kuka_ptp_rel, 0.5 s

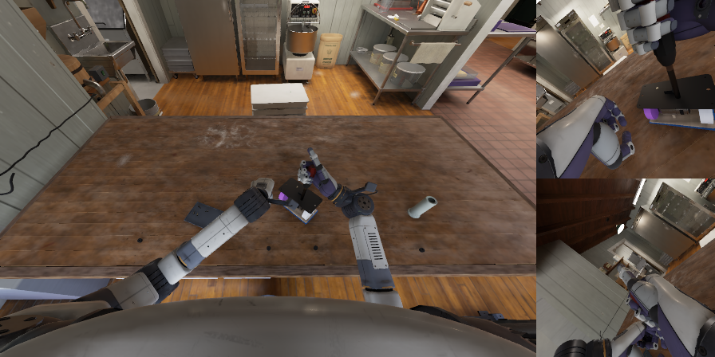R joints -2 10 0 105 110 -54 3, 471 -78 285, -12 97 19, 98 8 18, 0, tips 68 94 80, 22 41 75, 5 33 61, -12 31 58, -28 41 70. L joints 19 14 -50 115 -5 -82 48, 479 -5 127, 14 -9 -99, -98 12 -15, 2, tips 17 -34 106, 18 -60 108, 7 -43 74, -10 -40 66, -21 -39 59. Torso joints 756. Base. Head 0 52. Camera 125 1 700, 61 0 -79, 0 -100 0

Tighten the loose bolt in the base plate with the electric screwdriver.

R: PTP_REL {A1 0.31, A2 -0.37, A3 -0.36, A4 -0.67, A5 -0.19, A6 0.08, A7 -0.47}
L: PTP_REL {A1 0.01, A2 0.04, A3 0.05, A4 -0.02, A5 0.08, A6 0.05, A7 -0.02}
L: GRIP(2.1)
